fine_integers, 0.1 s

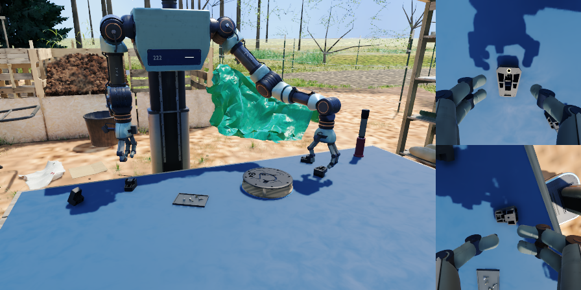R 340 -238 878, 0 0 -100, -92 39 0, 23, tips 0 -21 129, 12 19 130, -12 19 131. L 482 530 823, 0 0 -100, -92 -39 1, 64, tips 0 41 146, 12 -40 147, -12 -40 146. Base. Camera 1447 -263 1289, -90 31 -32, 33 94 0
33975,-23841,87777,17292,-26221,-70,2259,0,-2069,12909,1152,1909,13048,-1152,1892,13064,48178,53025,82338,26179,-17289,-44,6367,0,4107,14566,1152,-3962,14683,-1151,-3978,14640,0,0,0

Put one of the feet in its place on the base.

33973,-23856,87774,17296,-26224,-79,2266,0,-2061,12910,1151,1923,13047,-1151,1906,13063,48138,53038,80799,26181,-17284,-45,6426,0,4136,14569,1151,-4021,14661,-1152,-4011,14642,-1,20,0
